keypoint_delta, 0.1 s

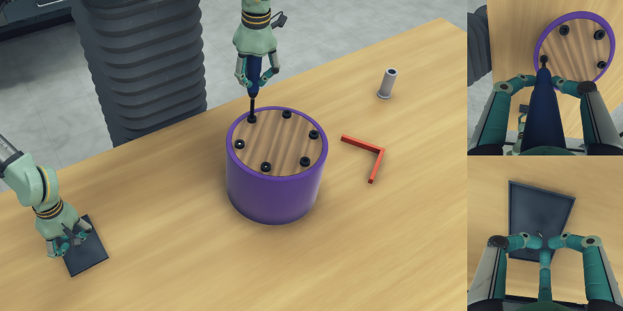R -401 945 527, 0 100 0, -96 0 -27, 11, tips 0 -14 132, 12 7 133, -12 7 132. L 47 643 786, 0 100 -2, 97 0 -24, 21, tips 0 19 146, 19 -13 147, -12 -6 145. Base. Camera 973, 0 76 65, 100 0 0

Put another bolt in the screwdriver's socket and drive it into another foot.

R500500499505501502496501499t500500500i500500500m500500500 L502519501483500504511500497t500475485i467520477m528515478 B500500500
